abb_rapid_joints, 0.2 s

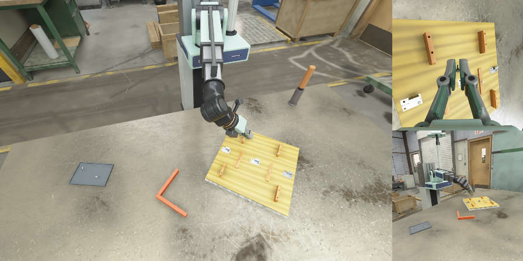R joints 16 84 77 77 42 -91 23, 657 -15 98, 9 67 -74, 63 53 56, 6. Torso joints 605. Base. Camera 1029 -334 670, -61 16 -77, 26 96 -1
MoveAbsJ [16.0,83.6,76.7,76.7,42.3,-90.9,23.4], vmax, fine, tool0;
g_MoveTo 5.8;
Set_torso [605.0];
Set_base [0.0,0.0,0.0];

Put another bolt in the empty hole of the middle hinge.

MoveAbsJ [12.9,85.2,79.9,79.9,32.9,-88.3,6.8], vmax, fine, tool0;
g_MoveTo 3.7;
